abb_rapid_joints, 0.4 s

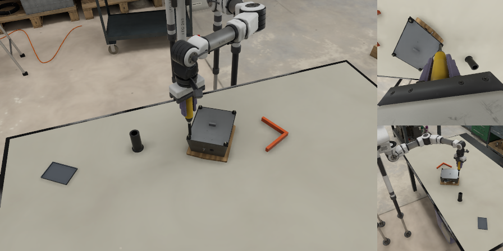R joints -3 102 90 66 80 95 96, 783 -324 241, 0 1 -100, 34 -94 -1, 30. Torso joints 639. Base. Camera 1526 -526 954, -67 18 -72, 30 95 -4
MoveAbsJ [-2.7,101.5,90.3,66.4,79.9,95.0,95.8], vmax, fine, tool0;
g_MoveTo 30.2;
Set_torso [639.2];
Set_base [0.0,0.0,0.0];

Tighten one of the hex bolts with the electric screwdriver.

MoveAbsJ [-2.2,101.8,90.2,64.0,79.9,95.6,97.7], vmax, fine, tool0;
g_MoveTo 20.2;
Set_base [-0.1,-0.1,0.0];
